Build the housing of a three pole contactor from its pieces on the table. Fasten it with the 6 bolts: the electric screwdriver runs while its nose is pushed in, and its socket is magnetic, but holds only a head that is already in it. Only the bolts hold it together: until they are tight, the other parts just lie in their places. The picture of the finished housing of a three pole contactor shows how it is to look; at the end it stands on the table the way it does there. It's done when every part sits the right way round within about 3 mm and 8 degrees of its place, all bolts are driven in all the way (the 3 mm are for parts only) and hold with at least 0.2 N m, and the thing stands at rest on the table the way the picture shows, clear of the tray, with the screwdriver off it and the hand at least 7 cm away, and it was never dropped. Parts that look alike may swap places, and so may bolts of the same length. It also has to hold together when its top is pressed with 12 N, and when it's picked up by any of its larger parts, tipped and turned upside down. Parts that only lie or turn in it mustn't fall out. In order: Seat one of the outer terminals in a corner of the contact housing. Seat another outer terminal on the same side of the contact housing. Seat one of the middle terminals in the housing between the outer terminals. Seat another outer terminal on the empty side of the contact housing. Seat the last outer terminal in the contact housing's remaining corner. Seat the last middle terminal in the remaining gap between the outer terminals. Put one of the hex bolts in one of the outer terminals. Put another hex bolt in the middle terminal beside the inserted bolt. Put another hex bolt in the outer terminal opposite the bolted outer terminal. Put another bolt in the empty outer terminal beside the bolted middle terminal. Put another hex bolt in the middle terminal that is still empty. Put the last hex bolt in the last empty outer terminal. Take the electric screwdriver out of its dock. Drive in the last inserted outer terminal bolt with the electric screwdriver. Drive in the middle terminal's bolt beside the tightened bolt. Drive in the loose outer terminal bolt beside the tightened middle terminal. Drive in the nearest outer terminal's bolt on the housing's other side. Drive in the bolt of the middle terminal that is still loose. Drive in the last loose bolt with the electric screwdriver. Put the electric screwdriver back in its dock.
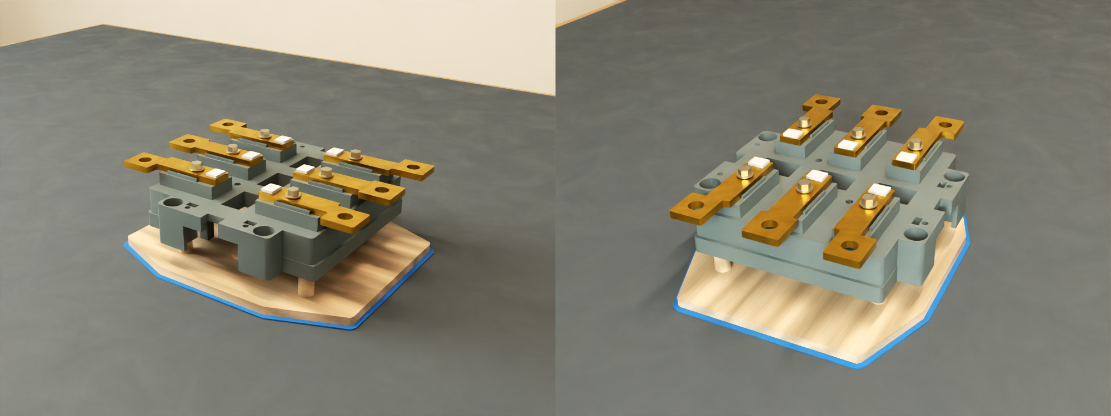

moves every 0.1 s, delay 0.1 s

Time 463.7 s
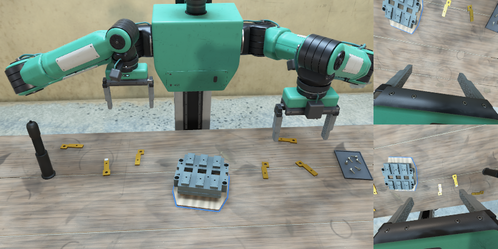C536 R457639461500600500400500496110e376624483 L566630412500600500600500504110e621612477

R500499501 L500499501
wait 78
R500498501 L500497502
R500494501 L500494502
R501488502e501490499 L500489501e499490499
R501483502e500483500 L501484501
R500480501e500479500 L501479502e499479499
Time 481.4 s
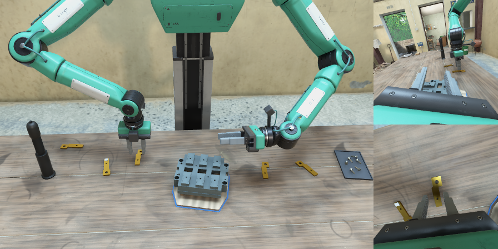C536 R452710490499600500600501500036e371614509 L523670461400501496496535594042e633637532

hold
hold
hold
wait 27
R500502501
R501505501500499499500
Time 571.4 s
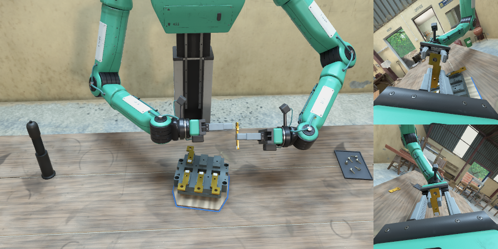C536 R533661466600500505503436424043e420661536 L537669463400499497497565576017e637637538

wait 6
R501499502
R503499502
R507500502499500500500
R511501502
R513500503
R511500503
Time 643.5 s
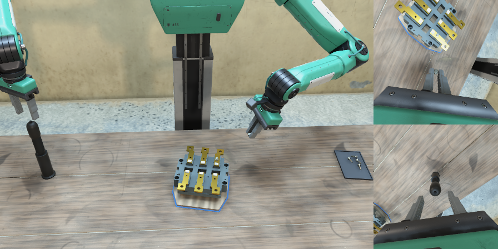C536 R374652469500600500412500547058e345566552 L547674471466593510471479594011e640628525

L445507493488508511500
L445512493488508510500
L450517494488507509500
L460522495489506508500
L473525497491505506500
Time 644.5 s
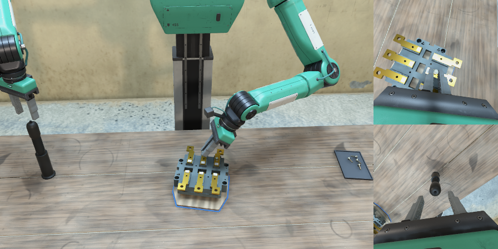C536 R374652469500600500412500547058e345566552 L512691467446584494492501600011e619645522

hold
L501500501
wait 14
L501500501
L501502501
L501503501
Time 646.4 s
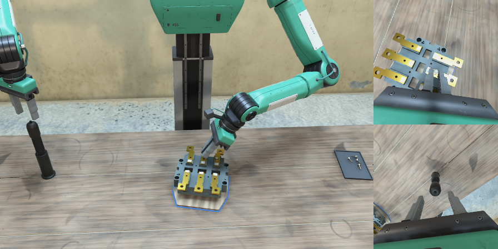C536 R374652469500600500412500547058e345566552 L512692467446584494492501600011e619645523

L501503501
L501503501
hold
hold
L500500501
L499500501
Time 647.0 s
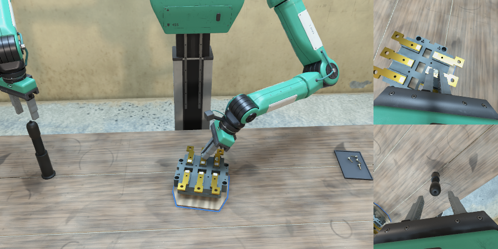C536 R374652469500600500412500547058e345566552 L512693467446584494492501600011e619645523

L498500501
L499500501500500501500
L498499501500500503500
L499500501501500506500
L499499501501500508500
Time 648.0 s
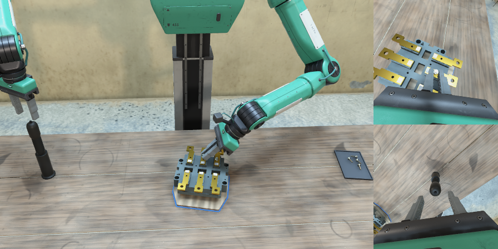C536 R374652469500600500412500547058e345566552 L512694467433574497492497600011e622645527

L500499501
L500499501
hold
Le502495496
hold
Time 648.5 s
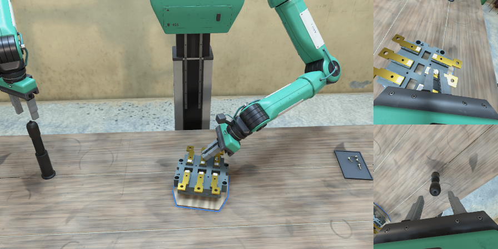C536 R374652469500600500412500547058e345566552 L512694467430571497492497600011e622645528

hold
hold
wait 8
L500500501
L500501502
L500501502
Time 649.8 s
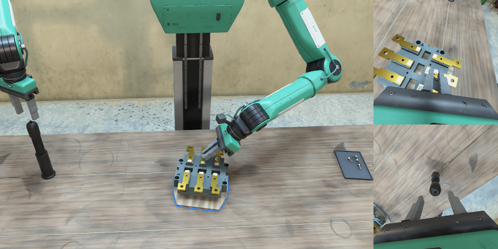C536 R374652469500600500412500547058e345565552 L512694467430571497492497600011e623644527

L500501502
L500501501
hold
hold
hold
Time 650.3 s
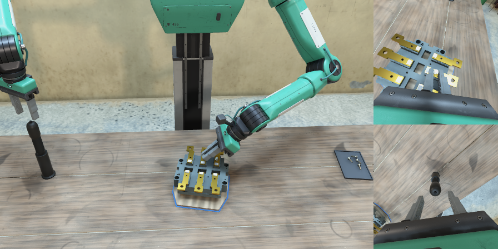C536 R374652469500600500412500547058e345565552 L512694467430571497492497600011e623644527

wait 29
L500499501500500501515
L500499501500500501509
hold
hold
L502498501
L503493502
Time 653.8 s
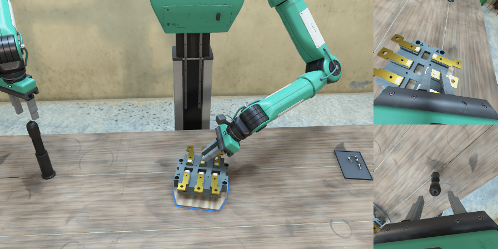C536 R374652469500600500412500547058e345565552 L512694467430571497492496600020e623644528

L508486502499500499500
L518477503497501497500
L529472504495503495500
L541473505492505493500
L550478505489507490495
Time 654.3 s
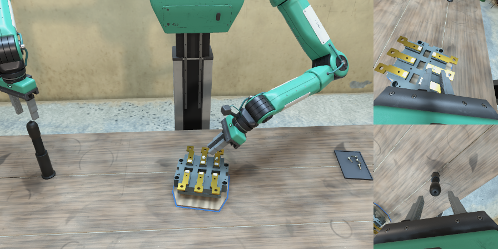C536 R374652469500600500412500547058e345565552 L519686468432574495494501600020e629639528

L555484507488508489500
L557489508488508488500
L557494509488509487500
L557497509489509487500
L559501509490509487500
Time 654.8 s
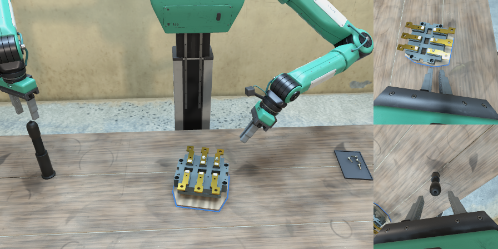C536 R374652469500600500412500547058e345565552 L547678471447584487510522597015e649622536

L561502507490509486500
L559503506491510486500
L558503505491510486500
L557504504492510486500
L557505505492510485500
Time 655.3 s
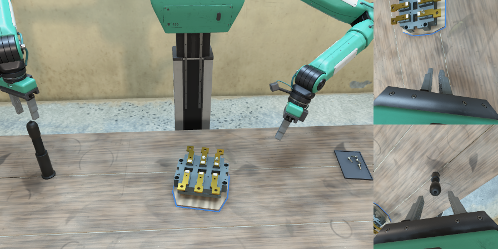C536 R374652469500600500412500547058e345565552 L578679474466591478533533588015e662603547

L556507507493510485500
L555508508494510485500
L556510507494510484500
L557511507494510484500
L557513508495510484500
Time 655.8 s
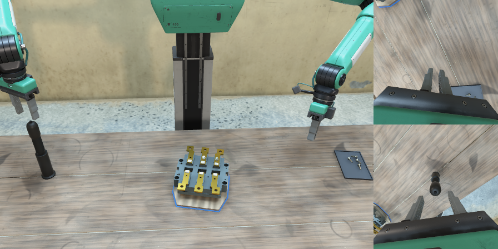C536 R374652469500600500412500547058e345565552 L607683476486595471557532575015e667588555

L557514508496510484500
L557516508497510484500
L555517508497510484500
L551521507498510484500
L545524506499509485500
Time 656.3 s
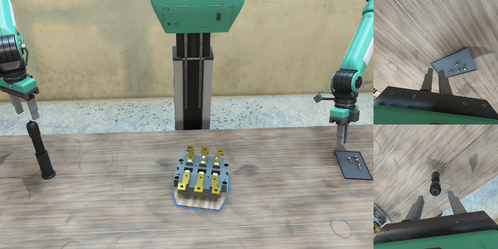C536 R374652469500600500412500547058e345565552 L636692480507593465577517561015e669580560

L536526505499507487500
L528524504499506489500
L518522504500504493500
L511517503
L505511502500500499500
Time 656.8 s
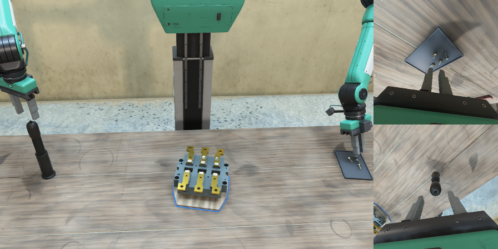C536 R375651469500600500412500547058e345565551 L654704481522590461587501550015e668586559

L503505501
L501502501
L500501501
hold
hold
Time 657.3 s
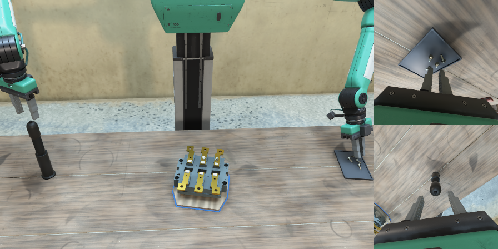C536 R375652469500600500412500547058e345565551 L656708482522590461587500550015e667588559

hold
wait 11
L500501502499499500500
L500503502
L500507502499498499500
L500510501499497499500
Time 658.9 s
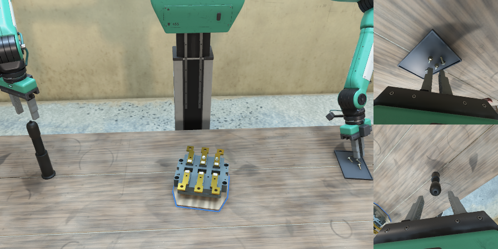C536 R374652469500600500412500547058e345565551 L656709482523589461586500551015e667589559

L500511501
L501509501
L501506502
L500503502
hold
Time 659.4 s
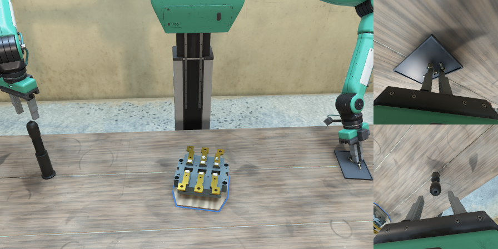C536 R375652469500600500412500547058e345565551 L656714482524589461585500553015e666593559

hold
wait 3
L500500501500500500485
hold
hold
hold
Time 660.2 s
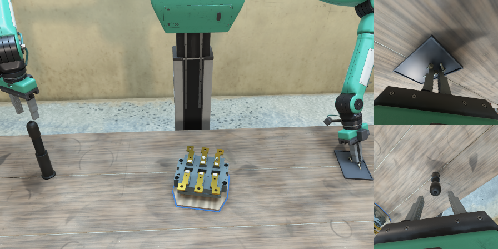C536 R374652469500600500412500547058e345565551 L656714482525589461585500553011e666594559

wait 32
L500499500
L498493500
L495485498501500501500
L486473495503499503500
L476466492505498505500
L465464489507498507500
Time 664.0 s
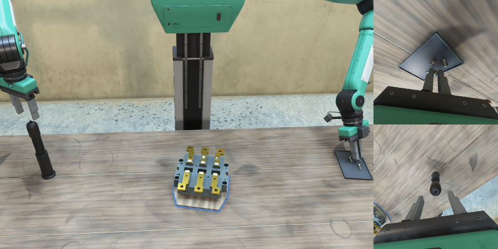C536 R375651469500600500412500547058e345565551 L653708481523590463584500554011e667590559

L458468487509498509500
L454471487510497510500
L452474488510497510500
L450476488510497509500e495515480
L449477487511497509500
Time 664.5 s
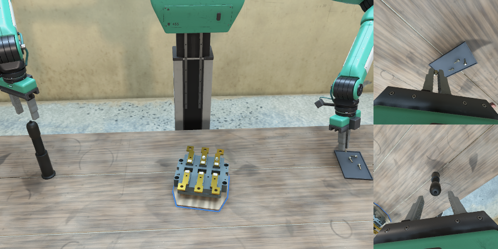C536 R374652469500600500412500547058e345565551 L632692475511597478581504558011e667589554

L448479486511497509500
L446481486510497509500
L446484486510497508500
L445486486511497508500
L445489485511497508500
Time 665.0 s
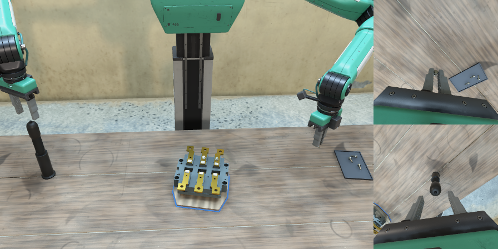C536 R374652469500600500412500547058e345565552 L607682469497600495578505563011e661601540

L445491485510496508500
L446492484510496508500
L448493484511497508500
L447494485511497508500
L447495485511497507500
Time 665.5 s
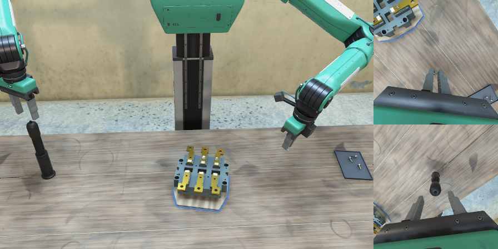C536 R374652469500600500412500547058e345565552 L578677461483598514573502568011e647615520

L446496485511497507500
L447497484511497508500
L447500484511497507500
L448503485511497507500
L449507485510497507500
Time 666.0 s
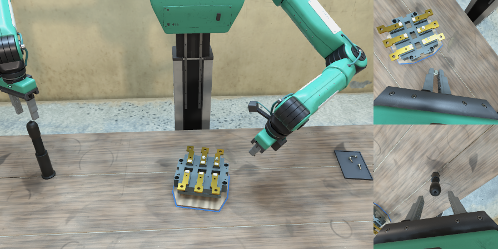C536 R374652469500600500412500547058e345565552 L547676452469588535569496572011e626625502

L451512486510497507500
L458518489509498506500
L467522492508498504500
L479524495505499503500
L487522497
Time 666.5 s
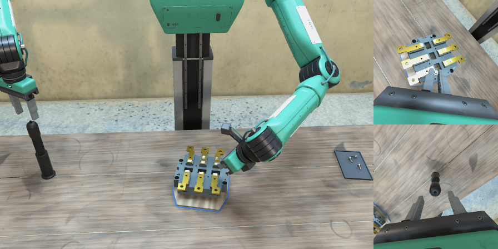C536 R374652469500600500412500547058e345565552 L523684445458576549567489574011e603630492

L495516499
L499510500
L501505501
hold
hold
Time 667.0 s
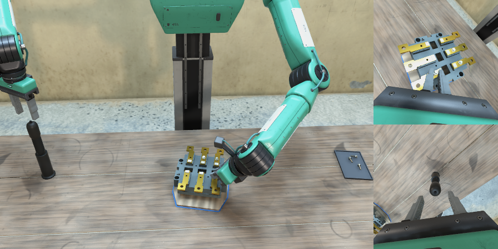C536 R374652469500600500412500547058e345565552 L520692444457575551567489573011e596632491

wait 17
L501501501
L500502501
L500503501
L501503501
L501502501
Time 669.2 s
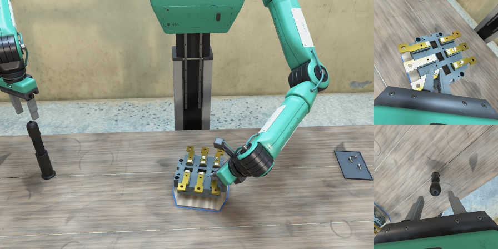C536 R374652469500600500412500547058e345565552 L519692444457575550567489573011e596633491

L501501501
hold
L500500502
L499500502
L499500501
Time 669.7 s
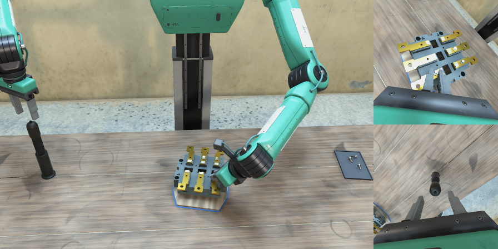C536 R374652469500600500412500547058e345565552 L519693444457575550567489574011e596633491

L498500501501500501500
L498499502501499503500
L498499502501499505500
L499500502501500508500
L500500502501500511500
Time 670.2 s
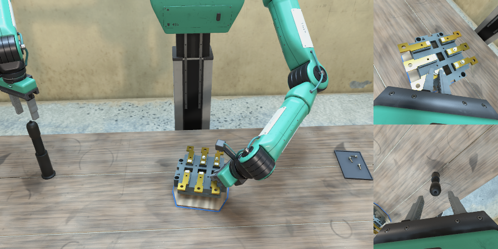C536 R374652469500600500412500547058e345565552 L519693444454573551567490574011e595633491

L501499502501500512500
L501499501501500510500
L501500501501500507500
L500500501501500504500
L500500501500500502500
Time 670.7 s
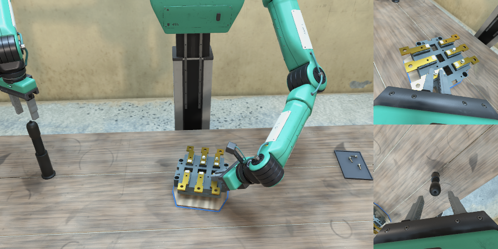C536 R374652469500600500412500547058e345565552 L520694444443563553568499574011e596635493

hold
hold
Le504490492
hold
hold
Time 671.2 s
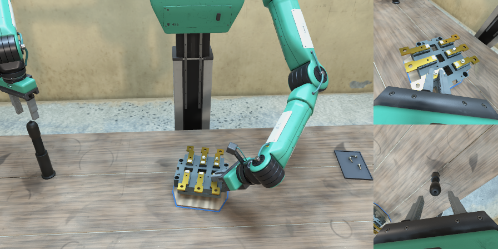C536 R374652469500600500412500547058e345565552 L520694444443563553568500574011e596634493

hold
hold
hold
hold
hold
hold
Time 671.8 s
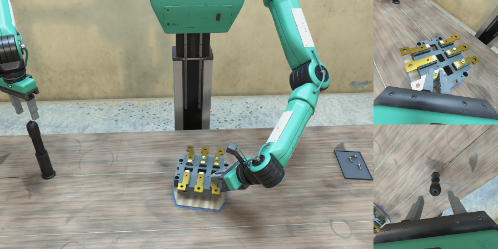C536 R374652469500600500412500547058e345565552 L520694444443563553568500574011e597633492

hold
hold
hold
hold
hold
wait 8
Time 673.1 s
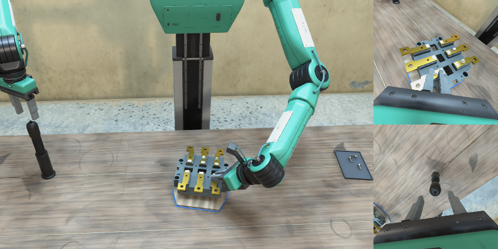C536 R374652469500600500412500547058e345565552 L520694444443563553568500574011e597633492

hold
hold
hold
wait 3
L500499501500500501514
L500499501500500500509
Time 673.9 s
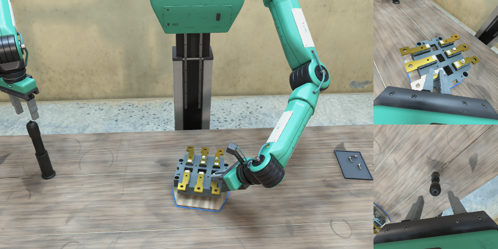C536 R374652469500600500412500547058e345565552 L520694444443563553568500574011e597633492

L500499501500500500500
hold
hold
L502496501
L504492501
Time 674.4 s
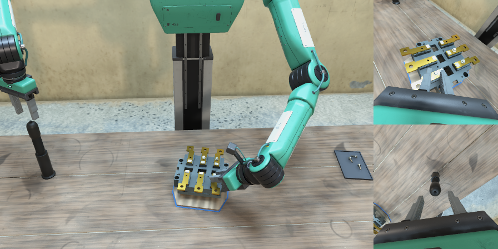C536 R374652469500600500412500547058e345565552 L520694444443563553568500573020e597633492

L511484500502498498500
L521475501504494495500
L532471503508488491500
L542472508513482486503
L549477511517478482500
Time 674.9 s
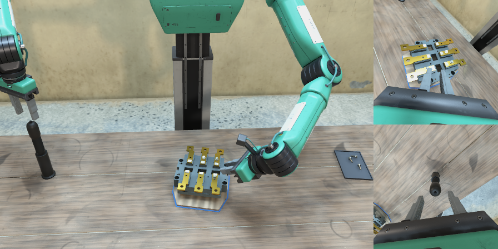C536 R374652469500600500412500547058e345565552 L530684444443564551558487581020e606630493

L552484514518476481500
L553491515518475481495
L554496517518475481500
L554499518518475481500
L553499519518474482500
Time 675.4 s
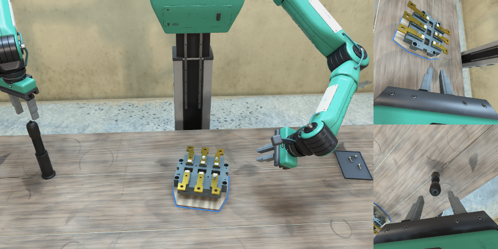C536 R374652469500600500412500547058e345565552 L557678451445569547507448585018e630623504

L554500520518473482500
L554501521517473482500
L553503522517473483500
L553505523517473483500
L552508523517473483500
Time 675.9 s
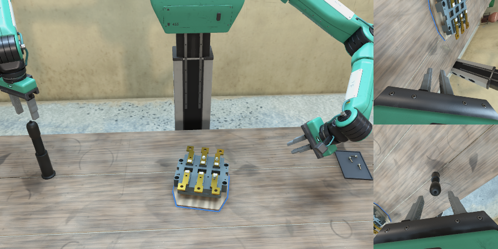C536 R374652469500600500412500547058e345565552 L585679461446573542451432555018e647614519

L552508522517472483500
L551509522517472484500
L551508521516472485500
L551510521516472485500
L551512520516471485500
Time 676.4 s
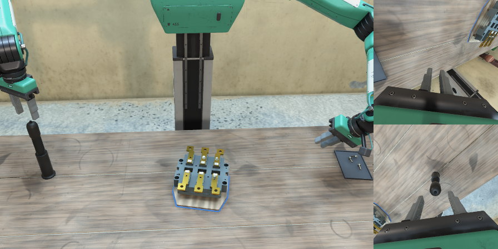C536 R374652469500600500412500547058e345565552 L612683472448577537417444501018e658604533

L551515519516471485500
L551518518516471485500
L550519518516471486500
L548520519515470486500
L543521519514471487500
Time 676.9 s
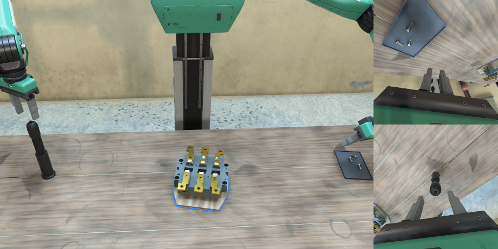C536 R375652469500600500412500547058e345565552 L638692481450580533422474443018e662599541

L536524519513474488500
L528525515510479490500
L520523511507485493500
L513518506504491496500
L507513504
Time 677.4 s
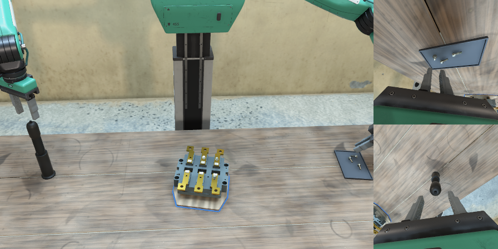C536 R375651469500600500412500547058e345565552 L653704488452583529446498416018e662601543

L503508503
L501504502
hold
hold
hold
hold
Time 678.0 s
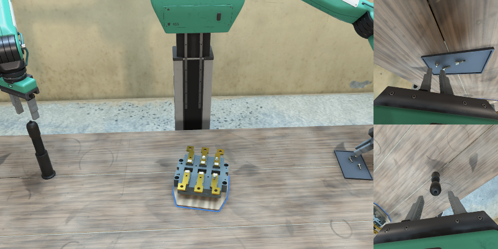C536 R375651469500600500412500547058e345565552 L655708489452583529449500414018e661604542

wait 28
L501501500500499500500
L501504500
L501507500500498500500
L500510501
L500510501500499500500
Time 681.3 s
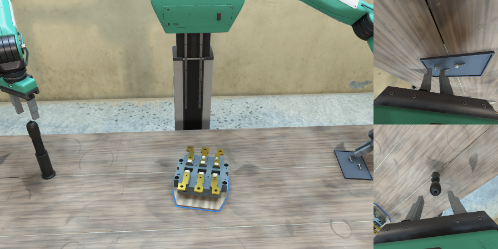C536 R375652469500600500412500547058e345565552 L656710488452583528451500413018e660605541

L499508500
L500505500
L500502501
L499501502
hold
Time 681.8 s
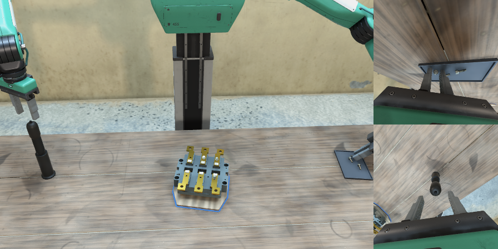C536 R375652469500600500412500547058e345565552 L656714488451583528451500413018e658608540

hold
L500500501500500500482
hold
hold
hold
